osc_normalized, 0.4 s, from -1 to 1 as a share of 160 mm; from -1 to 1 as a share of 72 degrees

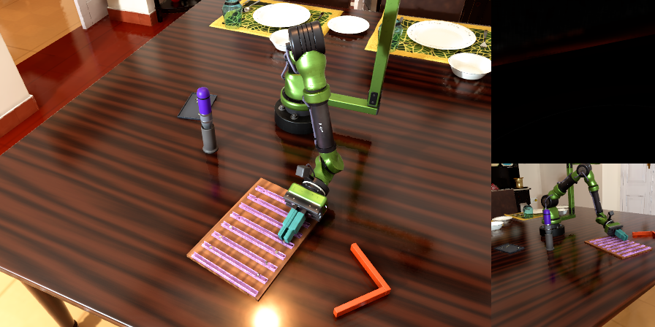R 489 127 32, 92 -20 -33, 21 98 0, 5. Camera 1064 321 819, -66 -33 -68, -41 91 -4

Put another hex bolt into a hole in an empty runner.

[0.000, 0.000, 0.000, 0.004, 0.001, 0.001, 0.57]
